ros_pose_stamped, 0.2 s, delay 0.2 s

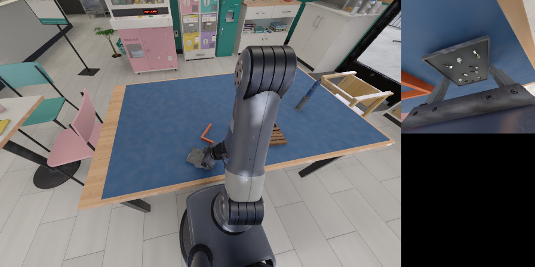R 339 66 24, 33 47 -81, -82 58 0, 96. Base. Camera 13 138 687, 59 -12 -80, -20 -98 0
pose: {position: {x: 0.3389, y: 0.0660, z: 0.0242}, orientation: {x: -0.439, y: 0.845, z: 0.140, w: 0.271}}
gripper: {position: 0.0957}
base: {forward: 0.0000, left: 0.0000, turn_left: 0.000}

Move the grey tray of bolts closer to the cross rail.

pose: {position: {x: 0.3383, y: 0.0660, z: 0.0229}, orientation: {x: -0.438, y: 0.844, z: 0.141, w: 0.274}}
gripper: {position: 0.0858}
base: {forward: 0.0000, left: -0.0001, turn_left: 0.000}
